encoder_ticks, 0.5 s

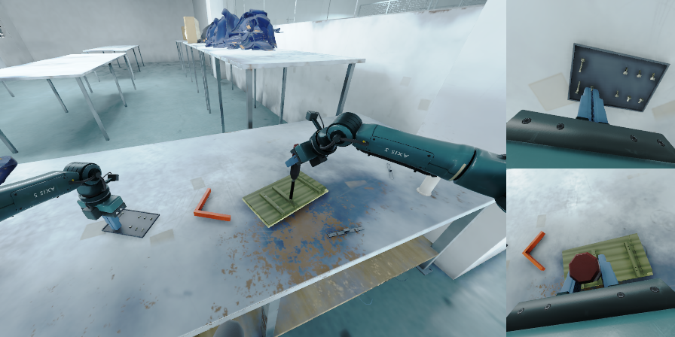R joints 85 49 -84 93 -106 53 19, 618 -192 951, 58 31 -76, 48 -88 1, 30. L joints 80 45 -99 56 -87 73 -7, 567 397 775, 0 0 -100, -31 -95 0, 2. Torso joints 340. Base. Camera 117 -9 1285, 82 -8 -57, -10 -99 0
3019,2602,1087,3103,847,2655,2267,30,2958,2555,922,2681,1055,2876,1970,2,340,0,0,2048

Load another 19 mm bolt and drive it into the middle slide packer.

3015,2602,1086,3101,847,2652,2266,0,2955,2553,922,2677,1056,2875,1969,0,340,0,0,2048
